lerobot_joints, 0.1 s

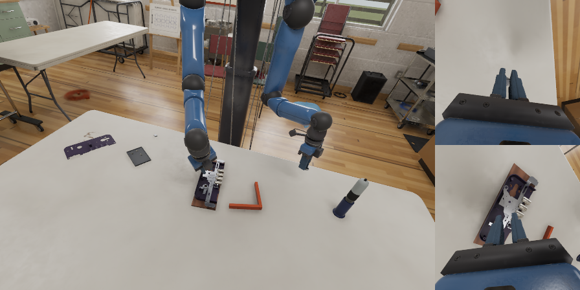R joints -24 32 59 13 -109 -24, 490 19 103, -38 6 -92, -70 63 33, 20. L joints 39 -9 117 -1 -104 18, 314 411 103, 3 6 -100, -84 54 1, 12. Torso joints 727. Base. Camera 1062 191 724, -75 -18 -64, -30 95 8
{"right_j1.pos": -24.2, "right_j2.pos": 32.1, "right_j3.pos": 58.5, "right_j4.pos": 12.7, "right_j5.pos": -109.3, "right_j6.pos": -23.7, "right_grip.pos": 21, "left_j1.pos": 38.9, "left_j2.pos": -9.3, "left_j3.pos": 116.7, "left_j4.pos": -1.4, "left_j5.pos": -104.0, "left_j6.pos": 18.4, "left_grip.pos": 13, "t1.pos": 726.6, "forward.pos": 0.0, "left.pos": 0.0, "turn_left.pos": 0.0}

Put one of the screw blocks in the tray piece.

{"right_j1.pos": -24.4, "right_j2.pos": 34.5, "right_j3.pos": 54.7, "right_j4.pos": 16.5, "right_j5.pos": -109.8, "right_j6.pos": -15.2, "right_grip.pos": 21, "left_j1.pos": 32.5, "left_j2.pos": -12.2, "left_j3.pos": 120.5, "left_j4.pos": -3.2, "left_j5.pos": -101.7, "left_j6.pos": 16.2, "left_grip.pos": 9, "t1.pos": 726.6, "forward.pos": 0.0, "left.pos": 0.1, "turn_left.pos": 0.0}
